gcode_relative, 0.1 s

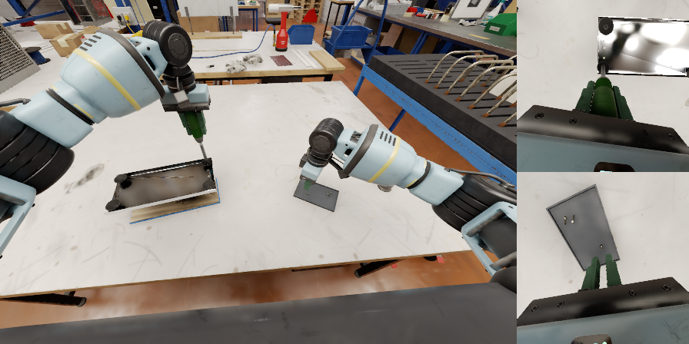R 537 -206 60, 0 0 -100, -78 62 0, 12. L 630 142 238, 0 0 -100, 0 100 0, 31. Base. Camera 194 -6 541, 65 -5 -76, -8 -100 0

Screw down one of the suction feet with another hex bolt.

T2 G91 G1 X1.0 Y-0.3 Z0.1 A0.0 B0.0 C0.0 S1.0
